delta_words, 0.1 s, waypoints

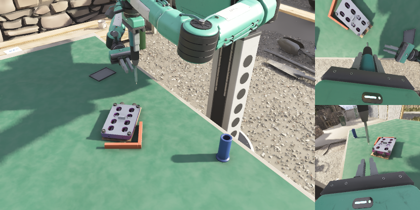R -126 660 1160, 41 28 -87, -90 0 -43, 14. L -88 493 1049, 1 100 0, -43 0 90, 34. Base. Camera 1527, 0 59 80, 100 0 0

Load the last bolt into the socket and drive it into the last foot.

R left 32 up 6 away 43 tipaway 15 tipleft 7 L right 6 down 37 near 63 tipaway 0 close 9 B500500500
